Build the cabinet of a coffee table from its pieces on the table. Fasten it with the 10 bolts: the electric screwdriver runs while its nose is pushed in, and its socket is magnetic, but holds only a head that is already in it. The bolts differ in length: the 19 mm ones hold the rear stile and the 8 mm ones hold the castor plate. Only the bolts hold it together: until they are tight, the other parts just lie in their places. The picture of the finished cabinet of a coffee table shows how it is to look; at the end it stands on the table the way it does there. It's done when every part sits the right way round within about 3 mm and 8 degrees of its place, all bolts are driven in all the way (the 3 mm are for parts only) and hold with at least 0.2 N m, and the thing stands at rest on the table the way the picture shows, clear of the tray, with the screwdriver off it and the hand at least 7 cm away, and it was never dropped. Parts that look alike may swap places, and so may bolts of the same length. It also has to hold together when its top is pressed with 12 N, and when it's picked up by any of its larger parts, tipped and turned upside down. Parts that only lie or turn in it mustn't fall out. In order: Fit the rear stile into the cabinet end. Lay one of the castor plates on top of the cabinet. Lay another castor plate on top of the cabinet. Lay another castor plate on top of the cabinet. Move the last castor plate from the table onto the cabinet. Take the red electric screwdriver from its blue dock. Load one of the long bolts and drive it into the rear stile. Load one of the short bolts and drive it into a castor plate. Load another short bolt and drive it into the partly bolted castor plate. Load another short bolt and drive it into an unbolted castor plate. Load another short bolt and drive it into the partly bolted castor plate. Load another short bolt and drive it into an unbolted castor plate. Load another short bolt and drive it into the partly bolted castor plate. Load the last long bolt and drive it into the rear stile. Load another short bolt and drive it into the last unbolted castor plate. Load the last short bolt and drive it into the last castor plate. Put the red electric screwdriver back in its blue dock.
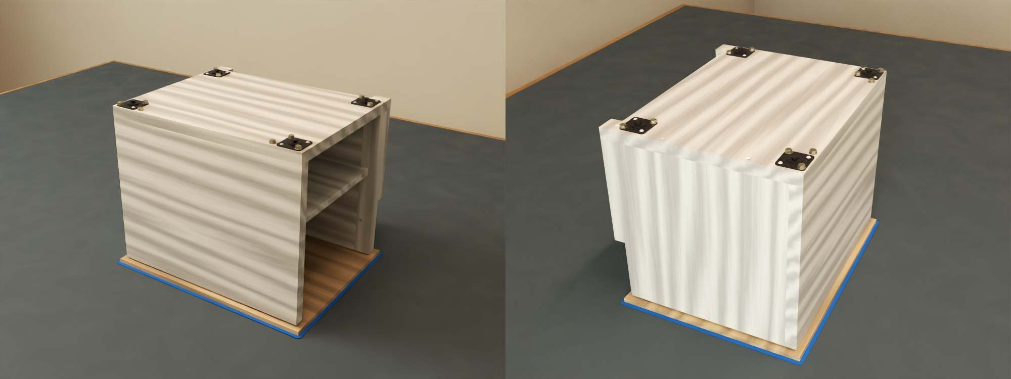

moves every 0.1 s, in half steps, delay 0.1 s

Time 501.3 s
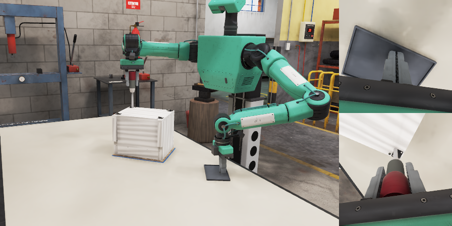C514 R455563638501600499405500469036e444519730 L561641554506600502523500403002e647564549

hold
L501496502
L501490504
L503482503
L502472501
L501470502
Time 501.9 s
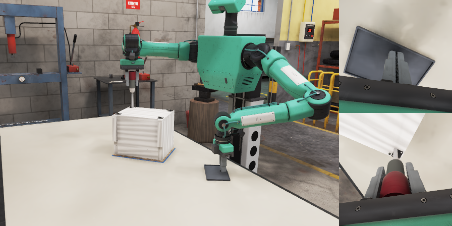C514 R455563638501600500405500469036e444519730 L561639554507600502523500403002e648563549

L501476502
L501486502
hold
L501496502
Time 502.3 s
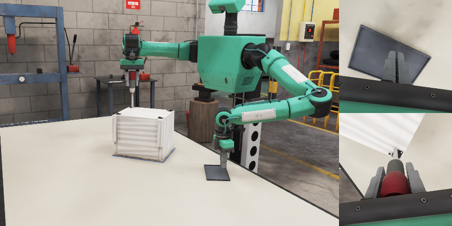C514 R455563638501600499405500469036e444519730 L561635554507600502523500403002e649561549

hold
hold
hold
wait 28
R501502504 L499492504500492500500
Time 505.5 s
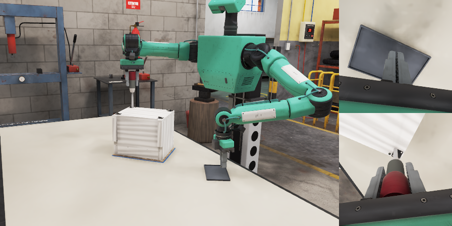C514 R455563638501600500405500469036e444519730 L561635554507600502523500403002e649561549

R501496504 L500484506502484499500
R501488504 L499468509506470500500
R504480505 L495454512509454501500
R511468503500496500500 L492438515513436500500
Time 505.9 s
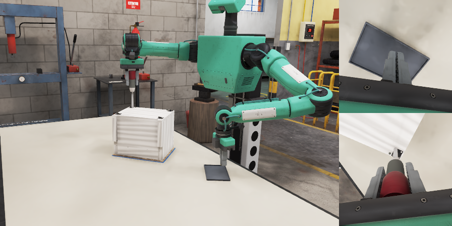C514 R455562638501600500405501469036e444519730 L561630555506600506539503408002e650560548

R522460497500490500500 L493424517516424497500
R537466491500484500500 L491416517519416494500
R554474484500476500500 L487418519520412492500
R568482477500468500500 L481426520521414487500
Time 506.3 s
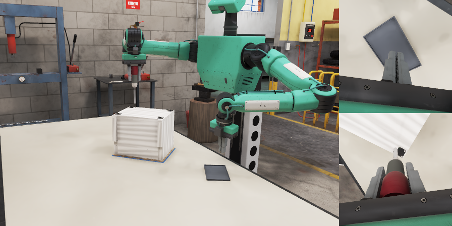C514 R461555636501600500408501460036e445516726 L559614559500598520583511445002e652556547

R580488474500462500500 L480436525522416483500e487494491
R587494471500458500500 L476448532525416480500
R589494471500456500500e513492441 L472460538525416478500
R589492471500456500500 L467474542526416475500e474518497
